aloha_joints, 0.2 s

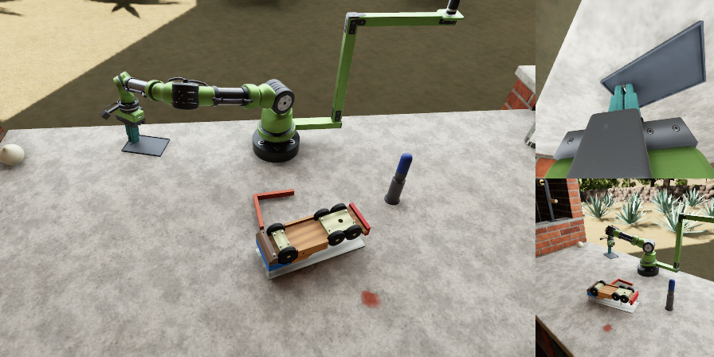R joints 62 71 -70 82 49 90 51, -62 -516 778, 11 -9 -99, 60 80 0, 7. Camera 1060 -115 1685, -70 6 -71, 7 100 1
[1.079, 1.237, -1.219, 1.429, 0.858, 1.565, 0.897, 0.07]

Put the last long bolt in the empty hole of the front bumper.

[1.080, 1.237, -1.219, 1.427, 0.858, 1.565, 0.897, 0.00]
